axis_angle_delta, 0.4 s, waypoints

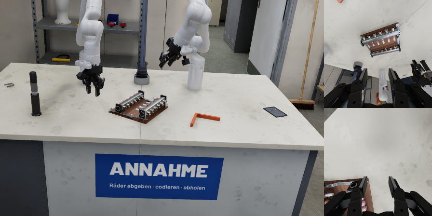R 478 -242 890, -1 0 -100, -58 -81 0, 49. L 496 111 1057, -42 -34 -84, 64 -77 -1, 49. Camera 2093 -18 1566, -90 7 -42, 4 100 7

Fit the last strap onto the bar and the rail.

right position: -5.2 -12.5 -1.1; rotation: -0.10 -0.04 -0.99 3.0
left position: 3.9 -7.5 2.7; rotation: -0.57 0.52 0.63 15.7
